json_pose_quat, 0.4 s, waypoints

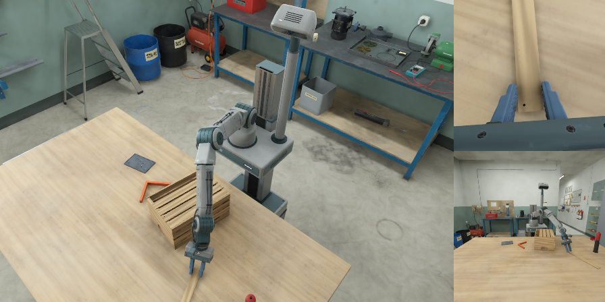R 740 314 16, 45 20 -87, 41 -91 0, 33. Base. Camera 1187 841 1351, -56 -47 -68, -66 75 2
{"arm": {"position": [0.740, 0.314, 0.016], "rotation": [0.054, -0.945, -0.203, -0.252], "gripper": 0.033}, "base": [0.000, 0.000, 0.000]}

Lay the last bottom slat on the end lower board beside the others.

{"arm": {"position": [0.609, 0.300, 0.017], "rotation": [0.012, -0.965, -0.044, -0.257], "gripper": 0.000}}
